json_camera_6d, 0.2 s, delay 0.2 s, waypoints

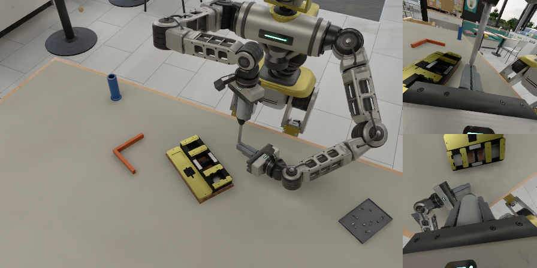R 128 -68 1123, 0 68 74, -55 -61 56, 38. L 135 43 1233, -69 -44 58, 72 -51 46, 2. Base. Camera 1799, 0 -68 -74
{"right": {"position": [0.128, -0.068, 1.123], "rotation": [-0.834, 0.404, -0.375, -0.551, -0.614, 0.564], "gripper": 0.038}, "left": {"position": [0.135, 0.043, 1.233], "rotation": [-0.093, -0.738, -0.669, 0.722, -0.512, 0.465], "gripper": 0.002}, "base": [0.000, 0.000, 0.000]}

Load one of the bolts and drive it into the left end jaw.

{"right": {"position": [0.127, -0.065, 1.125], "rotation": [-0.835, 0.404, -0.375, -0.551, -0.616, 0.563], "gripper": 0.028}, "left": {"position": [0.134, 0.041, 1.231], "rotation": [-0.091, -0.735, -0.672, 0.722, -0.514, 0.463], "gripper": 0.000}, "base": [0.000, 0.000, 0.000]}
